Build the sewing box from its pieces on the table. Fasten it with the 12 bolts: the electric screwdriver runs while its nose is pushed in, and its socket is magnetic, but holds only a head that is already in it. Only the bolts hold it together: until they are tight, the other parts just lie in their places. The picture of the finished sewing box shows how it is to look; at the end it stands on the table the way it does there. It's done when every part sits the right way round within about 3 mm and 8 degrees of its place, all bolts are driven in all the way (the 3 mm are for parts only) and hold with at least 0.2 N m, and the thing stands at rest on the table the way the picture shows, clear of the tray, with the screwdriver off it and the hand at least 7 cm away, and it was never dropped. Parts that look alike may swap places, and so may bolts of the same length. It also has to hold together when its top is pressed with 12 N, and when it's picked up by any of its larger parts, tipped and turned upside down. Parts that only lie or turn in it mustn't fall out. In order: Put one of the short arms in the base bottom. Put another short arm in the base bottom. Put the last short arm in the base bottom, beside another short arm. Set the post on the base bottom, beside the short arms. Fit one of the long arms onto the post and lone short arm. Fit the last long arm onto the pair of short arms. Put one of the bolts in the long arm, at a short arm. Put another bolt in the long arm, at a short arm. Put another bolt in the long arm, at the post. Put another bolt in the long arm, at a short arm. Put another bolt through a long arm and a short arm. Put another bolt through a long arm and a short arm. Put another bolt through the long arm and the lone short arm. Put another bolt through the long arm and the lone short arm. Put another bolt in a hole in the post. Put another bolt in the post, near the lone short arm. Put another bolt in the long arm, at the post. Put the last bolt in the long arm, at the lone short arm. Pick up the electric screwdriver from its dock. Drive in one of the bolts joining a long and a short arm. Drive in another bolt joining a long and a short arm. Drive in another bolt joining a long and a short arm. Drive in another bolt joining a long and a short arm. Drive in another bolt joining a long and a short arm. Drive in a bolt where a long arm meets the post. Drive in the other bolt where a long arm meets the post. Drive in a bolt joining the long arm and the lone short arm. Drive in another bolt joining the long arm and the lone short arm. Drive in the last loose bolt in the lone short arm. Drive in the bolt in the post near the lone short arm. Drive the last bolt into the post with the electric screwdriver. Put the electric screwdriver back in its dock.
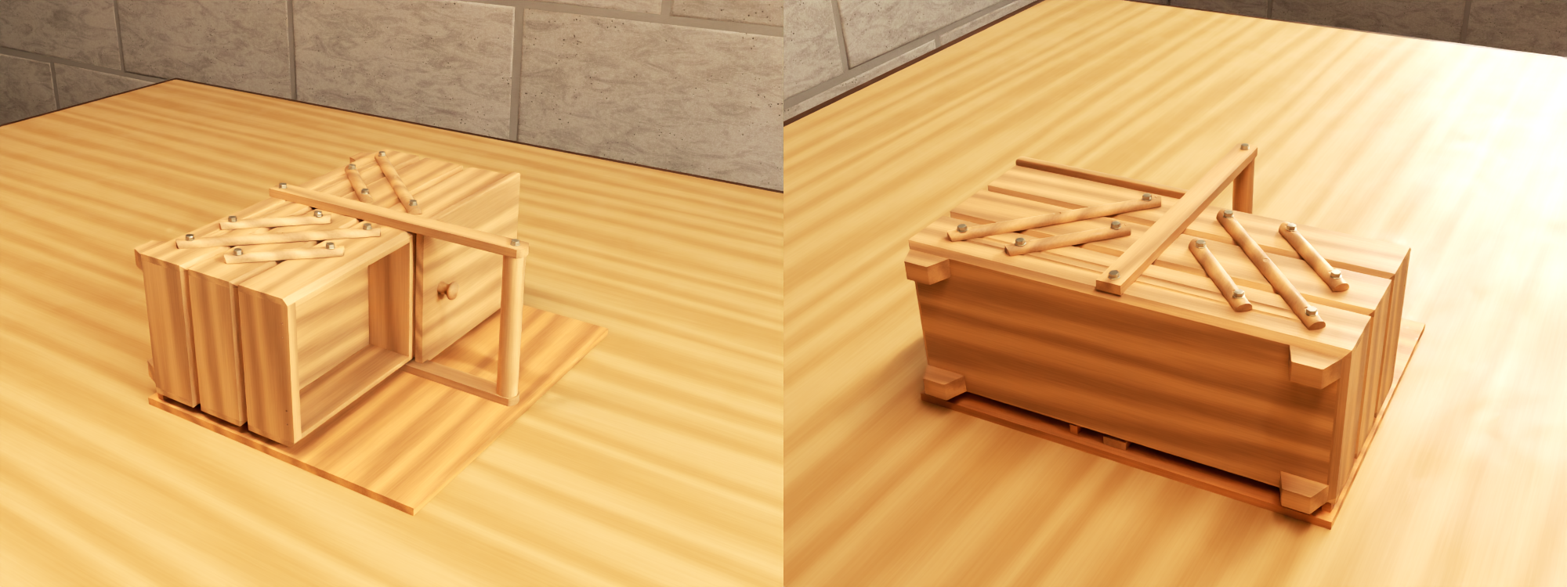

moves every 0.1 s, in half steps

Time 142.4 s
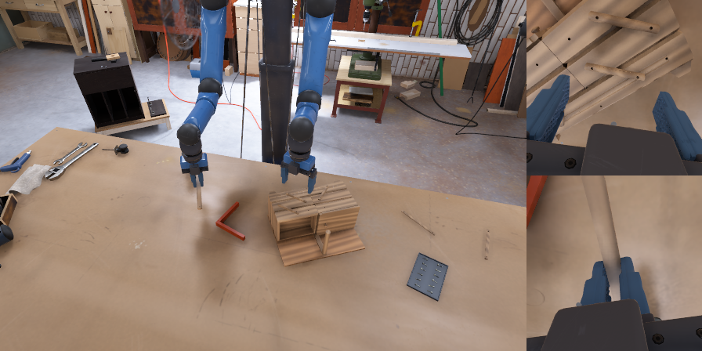C541 R436705478499600500402499480015e444648557 L528689455501600499415502553090e543650531

R535424486500492500500
R526440490502494499500
R517458493502496499500
R509478496
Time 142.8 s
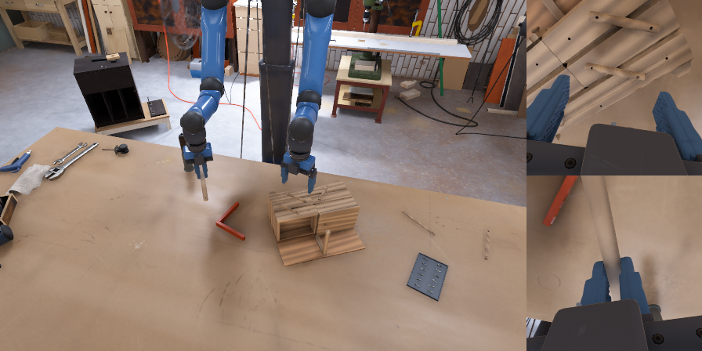C541 R442693476499600500403499476015e446646554 L528689455501600499415502553090e543650531

hold
hold
hold
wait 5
B500502500
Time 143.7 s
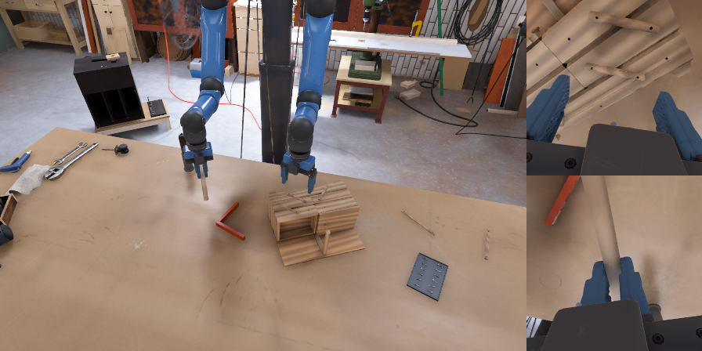C541 R442693476499600500403500476015e446645554 L528689455501600499415502553090e543650531

B500507500
B500515500
R504498499 B500523500
B500530500
